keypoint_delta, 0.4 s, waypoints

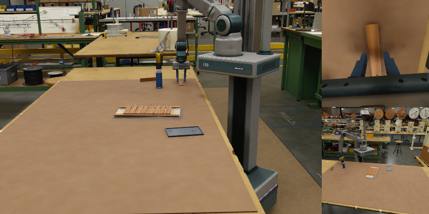R 123 522 2381, 0 100 0, 100 0 1, 35. Base. Camera 547, -1 28 96, 100 2 0

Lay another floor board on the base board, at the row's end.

R499505500489501501510501501 B500500500
